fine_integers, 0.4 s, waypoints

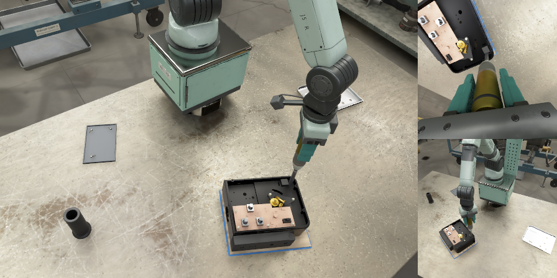R 461 -6 223, 8 4 -100, -74 68 -3, 42. Camera 662 -489 829, -46 40 -80, 57 82 8
46052,-601,22341,-12319,27990,40,4178

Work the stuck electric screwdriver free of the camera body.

46057,-599,22041,-14620,26915,-39,4178
